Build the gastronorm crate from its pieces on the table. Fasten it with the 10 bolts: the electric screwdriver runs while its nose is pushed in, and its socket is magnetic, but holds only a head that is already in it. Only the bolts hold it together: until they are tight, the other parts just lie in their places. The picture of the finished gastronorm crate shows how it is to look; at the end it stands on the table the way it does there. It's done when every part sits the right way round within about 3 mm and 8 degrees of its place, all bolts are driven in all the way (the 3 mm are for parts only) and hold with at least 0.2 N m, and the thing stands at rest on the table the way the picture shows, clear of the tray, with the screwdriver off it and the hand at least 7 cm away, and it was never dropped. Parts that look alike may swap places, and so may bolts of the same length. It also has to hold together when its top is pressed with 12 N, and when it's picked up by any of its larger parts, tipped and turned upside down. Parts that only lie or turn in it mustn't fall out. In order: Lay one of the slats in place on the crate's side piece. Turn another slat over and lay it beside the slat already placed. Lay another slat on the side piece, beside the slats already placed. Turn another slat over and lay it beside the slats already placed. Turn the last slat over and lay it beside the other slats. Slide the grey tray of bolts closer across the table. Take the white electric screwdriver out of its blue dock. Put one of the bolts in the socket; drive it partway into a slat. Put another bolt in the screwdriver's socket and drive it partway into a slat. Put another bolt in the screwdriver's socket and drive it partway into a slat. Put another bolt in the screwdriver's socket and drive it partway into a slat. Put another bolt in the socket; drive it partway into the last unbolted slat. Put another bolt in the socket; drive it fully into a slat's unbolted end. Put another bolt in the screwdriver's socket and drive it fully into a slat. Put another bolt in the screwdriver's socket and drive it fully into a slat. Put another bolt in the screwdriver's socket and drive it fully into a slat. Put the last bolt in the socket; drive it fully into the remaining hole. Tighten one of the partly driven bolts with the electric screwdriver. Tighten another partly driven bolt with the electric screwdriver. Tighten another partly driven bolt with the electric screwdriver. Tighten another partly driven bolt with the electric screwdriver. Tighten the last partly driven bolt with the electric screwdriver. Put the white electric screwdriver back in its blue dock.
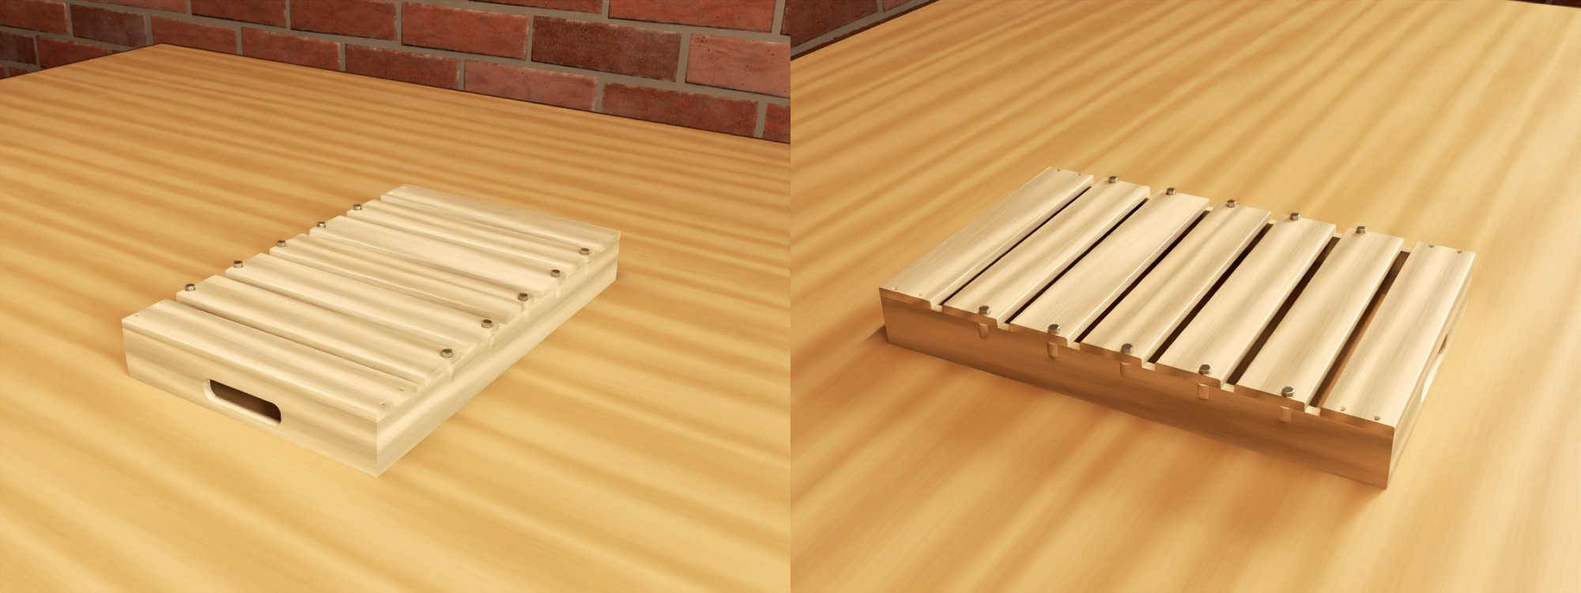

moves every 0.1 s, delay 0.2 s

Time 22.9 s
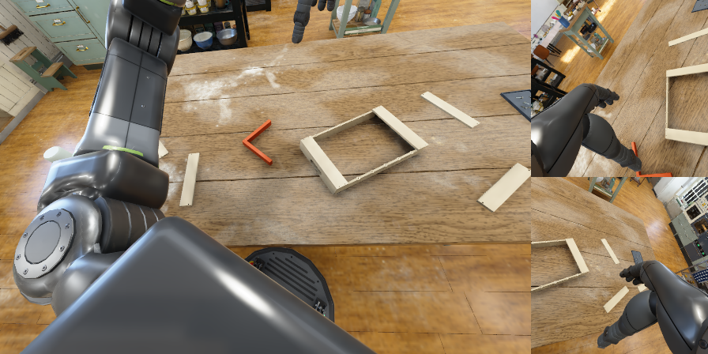C561 R592538285499600500552500585096t515488623i521606624m504606625r487607622l472604602e624537220 L517534342500600500448500415096t515512623i521394624m504394625r487393622l472396602e445534340 E532553

R499499499 L499499499
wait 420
B500500505
B500500516
B500500531
B500500544
B500500556
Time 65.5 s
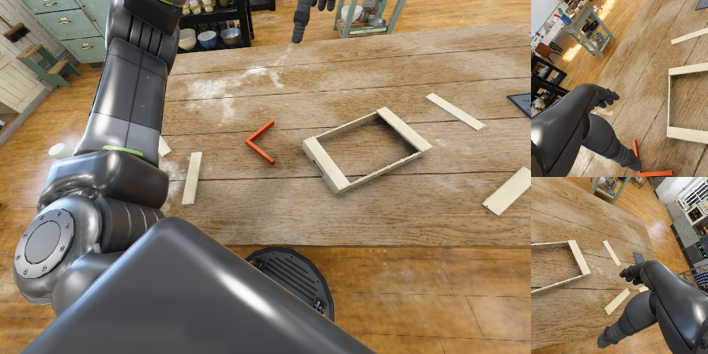C561 R592537285499600500549500587096t515488623i521606624m504606625r487607622l472604602e626537222 L515534340500600500451500413096t515512623i521394624m504394625r487393622l472396602e442534335 E532553

B500500567
B500500574
B500500577
B500500577
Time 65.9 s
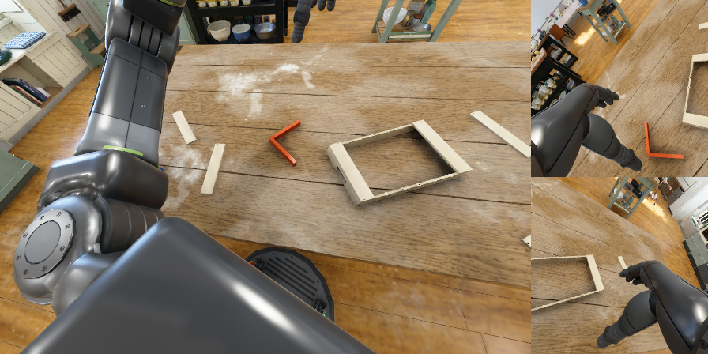C561 R588536289499600500547500588096t515488623i521606624m504606625r487607622l472604602e623535226 L509533341500600500453500412096t515512623i521394624m504394625r487393622l472396602e437533335 E532553

B500500574
B500500567
B500500559
B500500547
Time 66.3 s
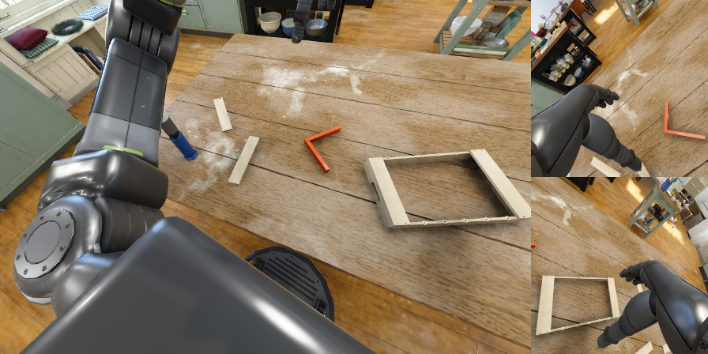C560 R590538290500600500548501588096t515488623i521606624m504606625r487607622l472604602e625537227 L512534343500600500452500412096t515512623i521394624m504394625r487393622l472396602e440534337 E532553

B500500535
B500500520
hold
hold
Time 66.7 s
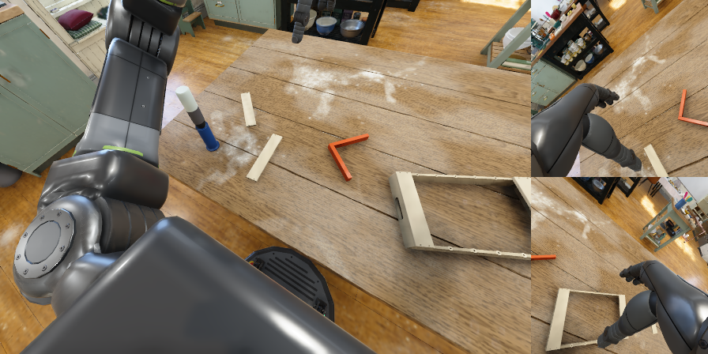C561 R592536287500600500550501586096t515488623i521606624m504606625r487607622l472604602e625535223 L515533343500600500450500414096t515512623i521394624m504394625r487393622l472396602e443533338 E532553

hold
hold
hold
hold
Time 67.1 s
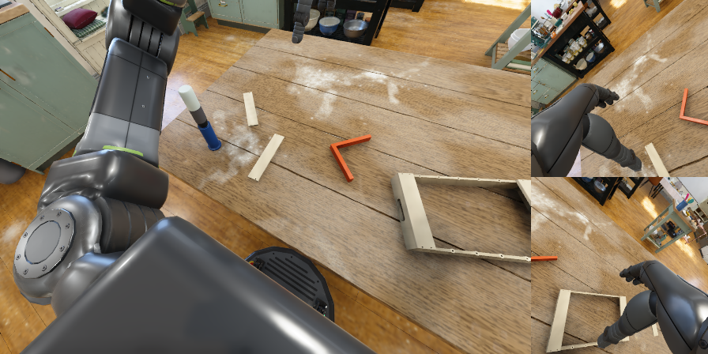C561 R593536286499600500552500586096t515488623i521606624m504606625r487607622l472604602e625535221 L517533342500600500449500414096t515512623i521394624m504394625r487393622l472396602e445533339 E532553

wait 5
E488500
E461500
E428500
E402500
E395500
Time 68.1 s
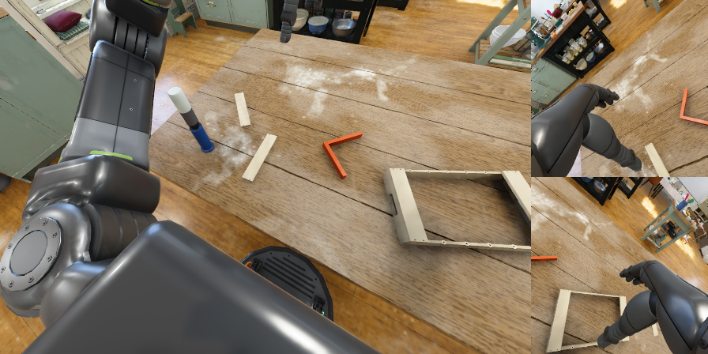C562 R590536290499600500548500588096t515488623i521606624m504606625r487607622l472604602e625535227 L512533343500600500452500412096t515512623i521394624m504394625r487393622l472396602e440533336 E525553

E409500
E441500
hold
hold
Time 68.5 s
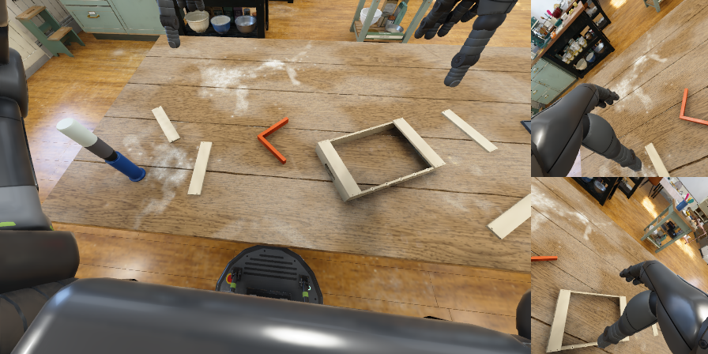C563 R562536318500600500512500599096t515488623i521606624m504606625r487607622l472604602e618535272 L469532337500600500489500401096t515512623i521394624m504394625r487393622l472396602e405532305 E502553

hold
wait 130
Rm500499500
Ri498500500m500485500r500492501l500499501
Ri496500500m500453485r500462496l502480507
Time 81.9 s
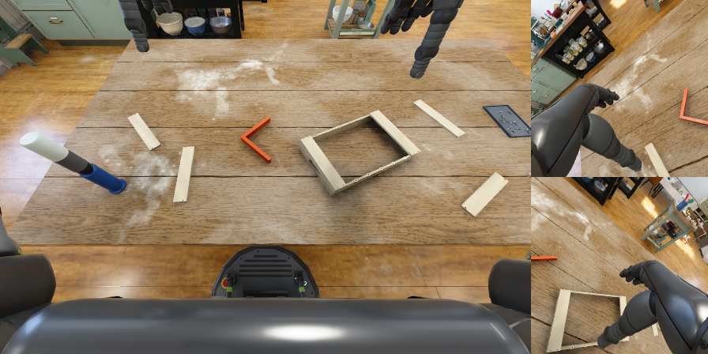C563 R551537326500600500501500600096t515488623i521606624m504606625r487607622l472604602e611536287 L457533336500600500499500400096t515512623i521394624m504394625r487393622l472396602e396533297 E500553

Ri495500500m501444465r502437471l505448499
Rm502456453r502445450l507437472
Ri498500500m502481463r502471450l505457452
Rr501494471
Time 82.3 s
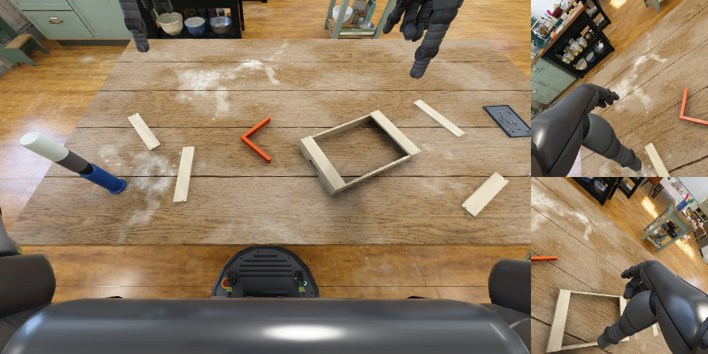C563 R551537326500600500501500600074t515488623i516605624m505549593r489545596l476554602e611536287 L457533336500600500499500400096t515512623i521394624m504394625r487393622l472396602e396533297 E500553

Rl500500480
Rm500500498r501501497
Rl501500498
hold
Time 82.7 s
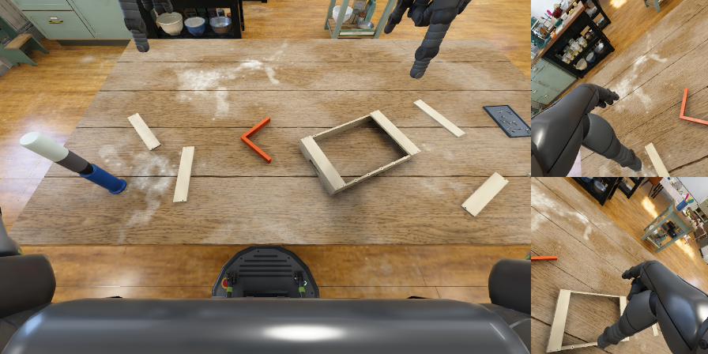C563 R551537326500600500501500600072t515488623i516605624m506544574r490540566l478539560e611536287 L457533336500600500499500400096t515512623i521394624m504394625r487393622l472396602e396533297 E500553

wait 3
R498500499499500502500
R495502499498499505500
R492505498496499508500
R489506497494499510500e503506498
R487506497492498513500
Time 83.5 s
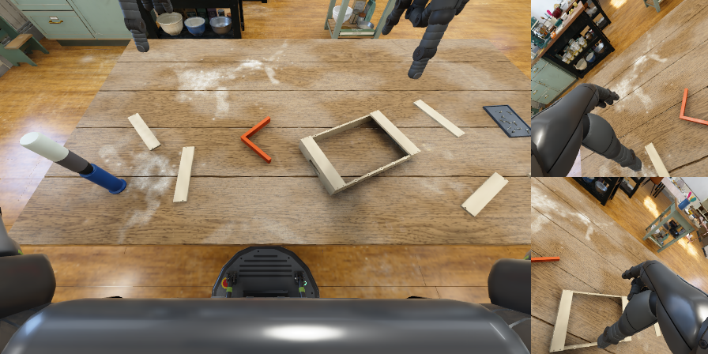C563 R549538326495600498500502600072t515488623i516605624m506544574r491541566l479539560e612538287 L457533336500600500499500400096t515512623i521394624m504394625r487393622l472396602e396533297 E500553

R484506496490498517500e505510497
R481506495488499521500
R479504494486501524500e506514496
R478499493484501527500
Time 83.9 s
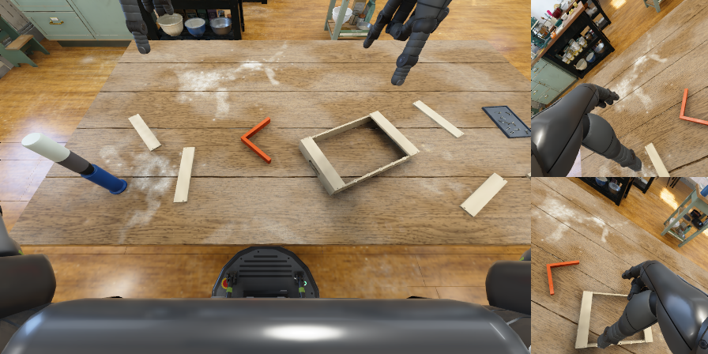C563 R543541325475596485496515599072t515488623i516605624m506544574r491541566l479539560e613542286 L456534336500600500499500400096t515512623i521394624m504394625r487393622l472396602e396534297 E500553

R478495491481502530500e507516492
R479489492478504533500
R483482495475506535500e508518490
R487476499471507537500
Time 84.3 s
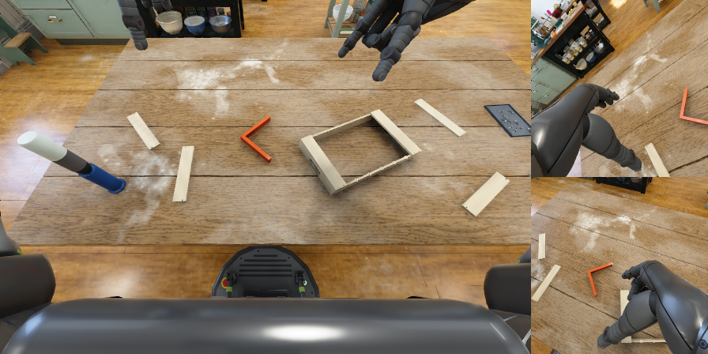C564 R532539321441573465489535593072t515488623i516605624m506544574r491541566l479539560e616548283 L457533336500600500499500400096t515512623i521394624m504394625r487393622l472396602e396532296 E500553

R494467505468509540500e509519488
R502462511465510542500
R513458519462512543500e510519484
R526456529459512544500
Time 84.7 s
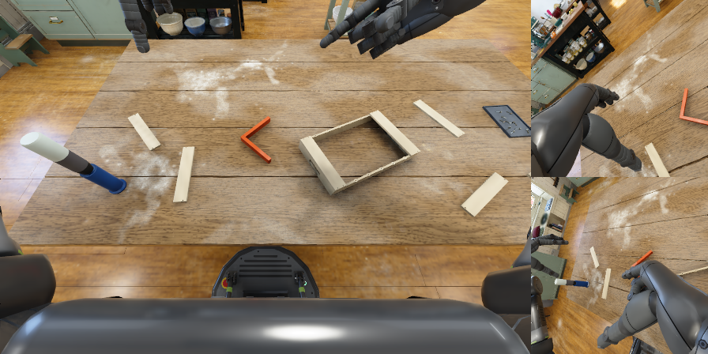C563 R527526322412514455472560575072t515488623i516605624m506544574r491541566l479539560e619556279 L456534336500600500499500400096t515512623i521394624m504394625r487393622l472396602e396534297 E500553

R541459540456513545500e509517482
R555467550454513546500
R570477558452514548500e510515479
R583492562452514550500
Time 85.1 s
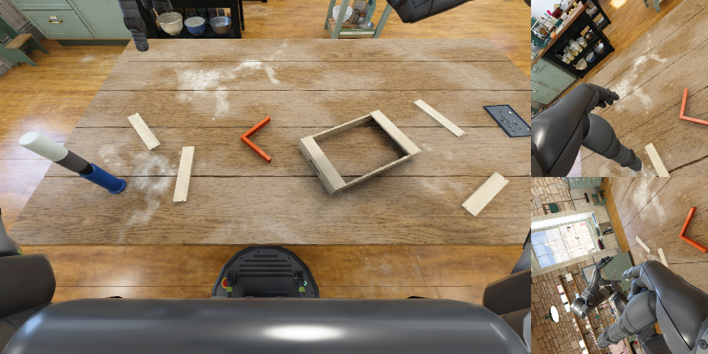C564 R540507336421440486440568543072t515488623i516605624m506544574r491541566l479539560e622563272 L457533336500600500499500400096t515512623i521394624m504394625r487393622l472396602e396533297 E500553

R594509563452514551500e509513477
R603527561452514553500
R610542557452515555500
R610551549456517556500
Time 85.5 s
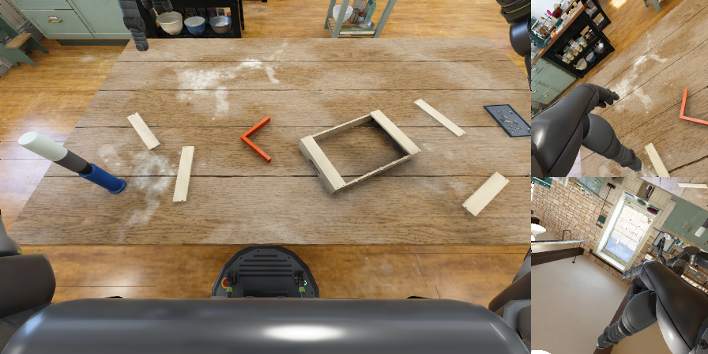C564 R578504364481415549408533521072t515488623i516605624m506544574r491541566l479539560e626568263 L457533336500600500499500400096t515512623i521394624m504394625r487393622l472396602e396533297 E500553

R601548538464518554500
R590539527472519551500
R579530520479520549500e492503515
R569524513484521547500
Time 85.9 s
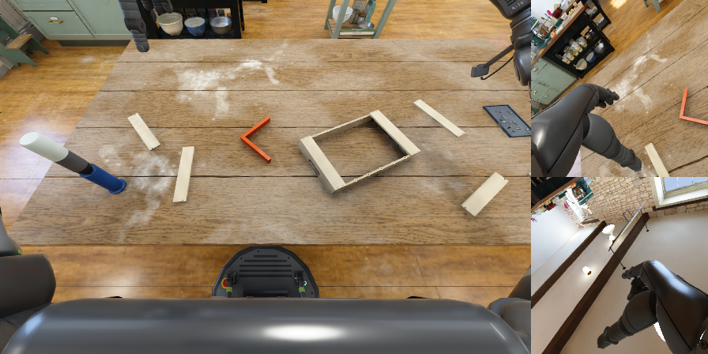C563 R624527384546468583412475540072t515488623i516605624m506544574r491541566l479539560e626570261 L457533336500600500499500400096t515512623i521394624m504394625r487393622l472396602e396533297 E500553

R559522507488521546500e488499523
R550524501490521546500e489496523
R541525497492522545500e489494522
R531527494494521543500
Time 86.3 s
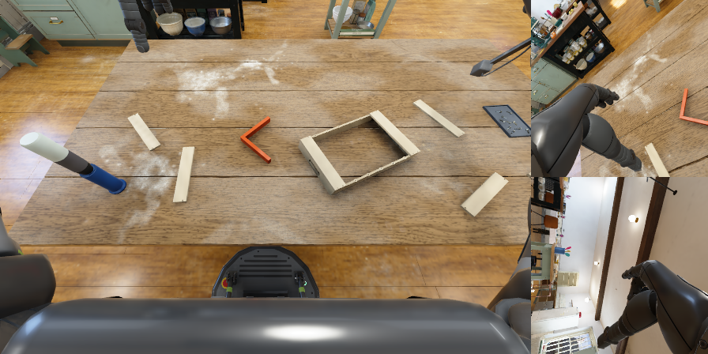C563 R653541388570526567457441568072t515488623i516605624m506544574r491541566l479539560e622570268 L456533336500600500499500400096t515512623i521394624m504394625r487393622l472396602e396533297 E500553

R523526492495521540500e488493521
R515526490496521538500
R508523489496521535500e489490518
R502522488496520533500
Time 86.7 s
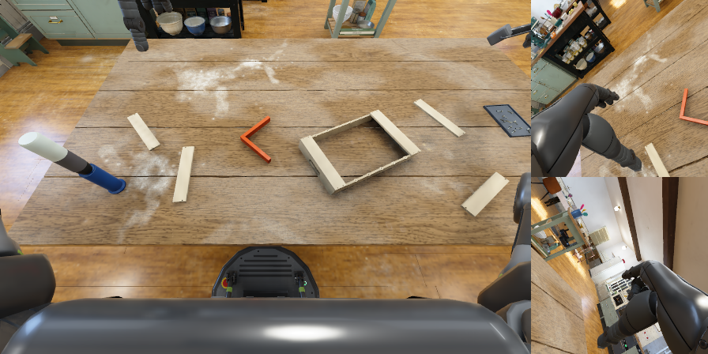C564 R665555385556571544517439577072t515488623i516605624m506544574r491541566l479539560e618567276 L456533336500600500499500400096t515512623i521394624m504394625r487393622l472396602e396533297 E500553

R497519488496519530500
R493517489497518527500
R491514489496517524500e492490512
R490512489496515521500
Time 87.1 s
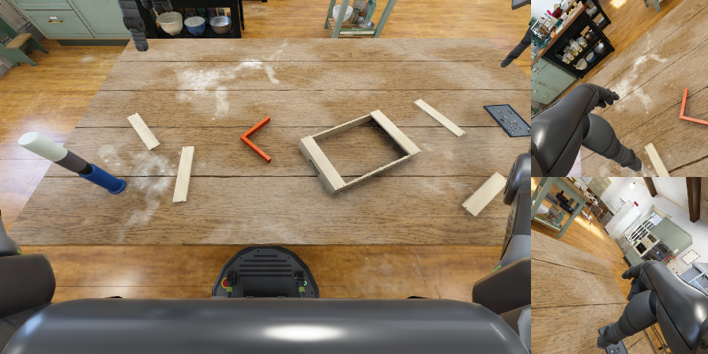C564 R665565380527592528561461569072t515488623i516605624m506544574r491541566l479539560e614564282 L456533336500600500499500400096t515512623i521394624m504394625r487393622l472396602e396533297 E500553

R490509490496513517500
R490507491497511514500
R490505493497509512500
R492503494497508510500
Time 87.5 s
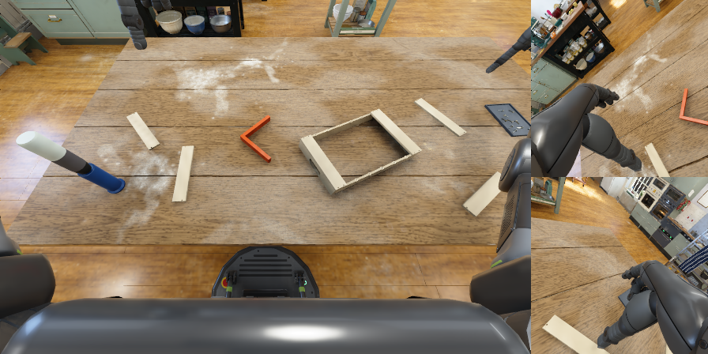C564 R660570376505598520582485555072t515488623i516605624m506544574r491541566l479539560e612561285 L456532336500600500499500400096t515512623i521394624m504394625r487393622l472396602e396533296 E500553

R493502495498506507500
R495501496499503504500
R497499497499501502500
hold
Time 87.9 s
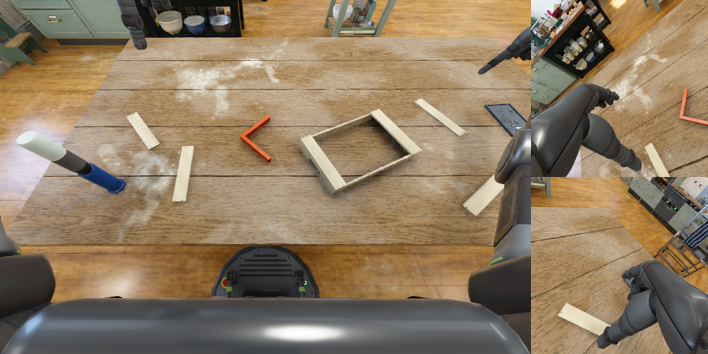C564 R657573374494598517588497547072t515488623i516605624m506544574r491541566l479539560e611560287 L456533336500600500499500400096t515512623i521394624m504394625r487393622l472396602e396533297 E500553

hold
hold
hold
hold
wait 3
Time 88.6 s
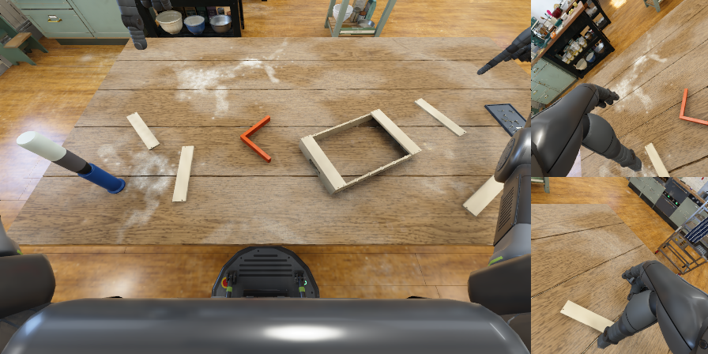C564 R656573373493598516589499546072t515488623i516605624m506544574r491541566l479539560e610559287 L456533336500600500499500400096t515512623i521394624m504394625r487393622l472396602e396533297 E500553

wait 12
R499500499t500503501i500497501
R499505499500501498500t500508501i499492501
R498513499499502497500t500511501i500489501
R498525499499502496500t500511501i500488500
R498536498499501496500t500510498i500487492
R499546498501500497500t500511492i500487485
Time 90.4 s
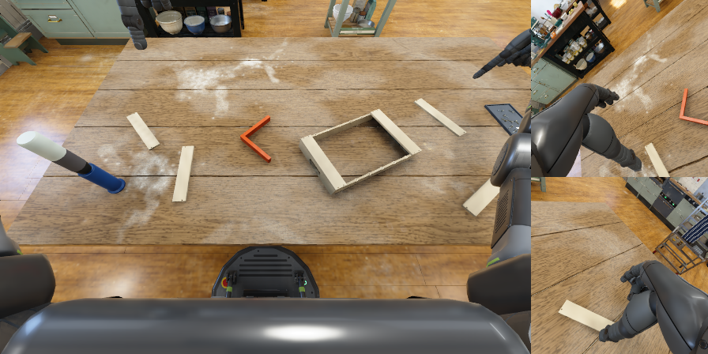C564 R656578373496599515589496545056t515498624i515594625m506544574r491541566l479539560e610563286 L456533336500600500499500400096t515512623i521394624m504394625r487393622l472396602e396533297 E500553

R499550498502499499500t500512485i501489484e502526485
R499551498502498502500t501510484i500497492
R500546498501499504500t500504491i500498496
R500543498500499504500t500501498i500499500
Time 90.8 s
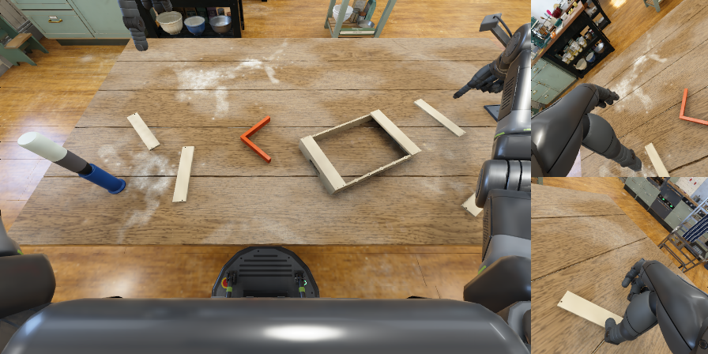C564 R657599373498599517589494545033t516513612i516579609m506544574r491541566l479539560e611574281 L457533336500600500499500400096t515512623i521394624m504394625r487393622l472396602e396533296 E500553

R499533500500500503500t499503501i500496499m500500499r500500499l500500499
R499520499t500507499i501493498m500500497r499500497l500500497
R499510499l501500497
R499503499t501507496i501495497m500500497r500500497
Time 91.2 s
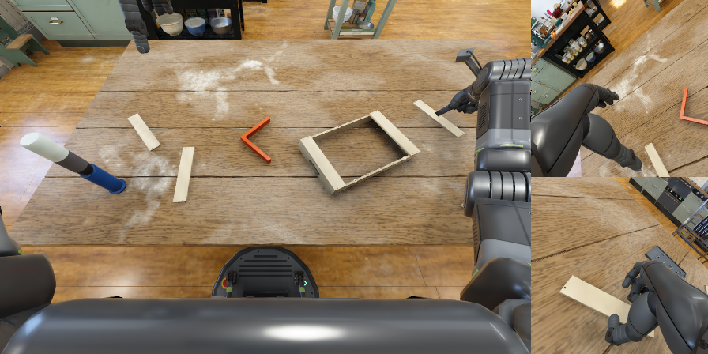C563 R656614373493598516589499546028t516517609i516575608m506544573r490540565l479539559e610580280 L456534336500600500499500400096t515512623i521394624m504394625r487393622l472396602e396534297 E500553

Rt500496499i499505501m500500502r500500502l500500502
Ri499506501r500500502l500500502
hold
Rt500499500i500501500r500500501l500500501
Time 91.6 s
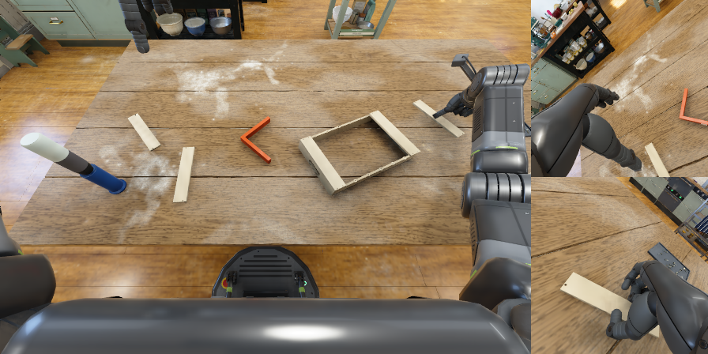C563 R656616373493598517589498546027t516518607i516576607m506544573r490540565l479539559e609580280 L456533336500600500499500400096t515512623i521394624m504394625r487393622l472396602e396533297 E500553

Rt499495505i499505506
Rt499491512i499511515
Rt499487516i499514517
Rt500483512i500516511
Rt499484506i500511504
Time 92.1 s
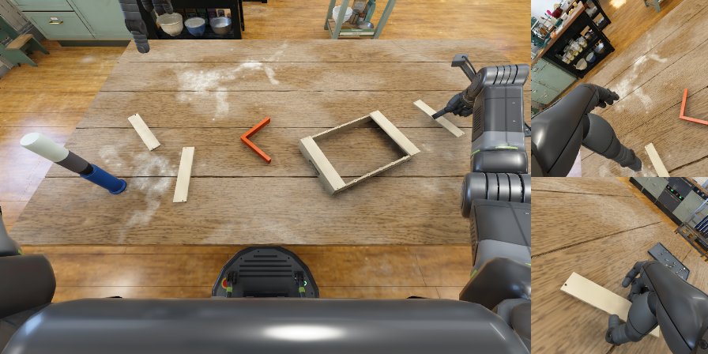C563 R656616373493598517589498546040t515510615i515586619m506544574r490540566l479539560e609580280 L456533336500600500499500400096t515512623i521394624m504394625r487393622l472396602e396533297 E500553

Rt502486501i501512499
Rt501492499
Rt500495499
hold
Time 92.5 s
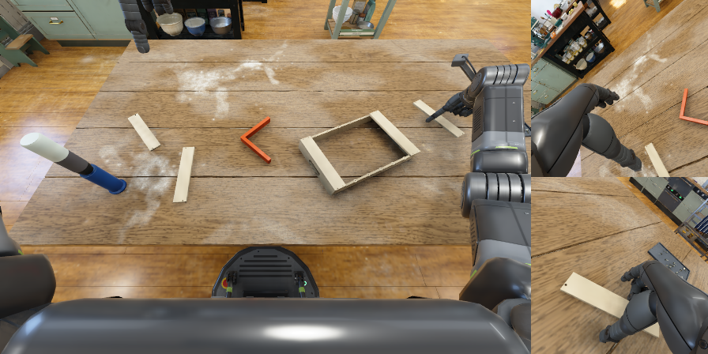C563 R656616373493598517589498546068t515491624i515603625m506544574r490540566l479539560e609580280 L456533336500600500499500400096t515512623i521394624m504394625r487393622l472396602e396533297 E500553

hold
Rt500499500
hold
hold
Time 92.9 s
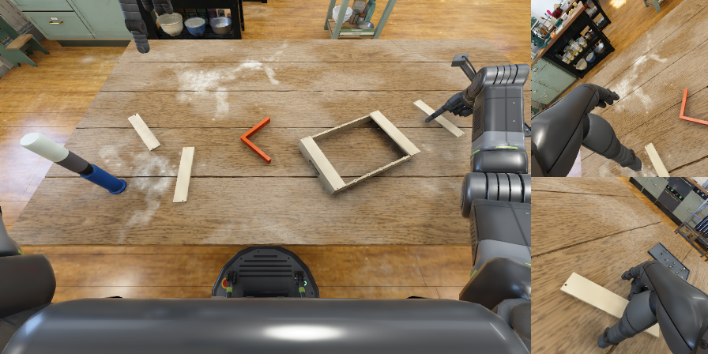C563 R656616373493598517589498546071t515488623i516604624m506544574r490540566l479539560e609580280 L456533336500600500499500400096t515512623i521394624m504394625r487393622l472396602e396533297 E500553

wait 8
Rt500506502i499496501
Rt500512502i499490501
Rt500513501i500488500
Rt500511500
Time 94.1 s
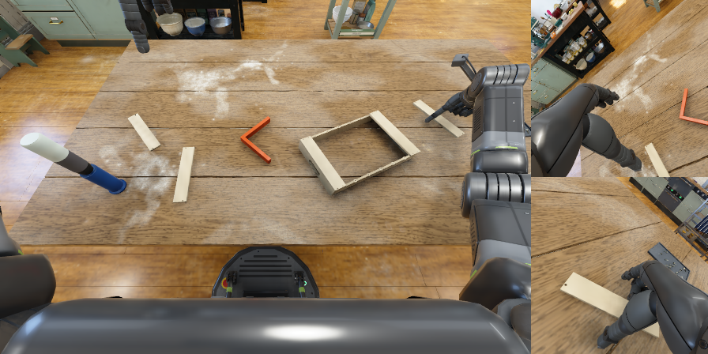C563 R656616373493598517589498546068t515490624i515601625m506544574r490540566l479539560e609580280 L456533336500600500499500400096t515512623i521394624m504394625r487393622l472396602e396533297 E500553

Rt500507496i500491491
Rt500508491i500488484
Rt501512483i501489484
Ri500497492
